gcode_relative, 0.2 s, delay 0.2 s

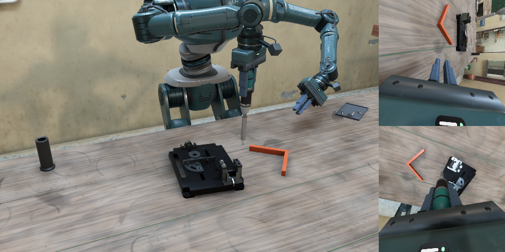R 546 -123 283, 0 1 -100, 50 -87 0, 30. L 380 208 95, 26 -81 -52, -32 -58 75, 10. Base. Camera 1364 -634 655, -82 34 -45, 38 92 0

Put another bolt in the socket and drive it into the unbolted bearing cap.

T1 G91 G1 X7.2 Y-7.7 Z-5.0 A0.0 B0.0 C0.0 S0.0
T2 G91 G1 X-4.3 Y29.7 Z-4.2 A2.1 B10.6 C9.3 S10.0
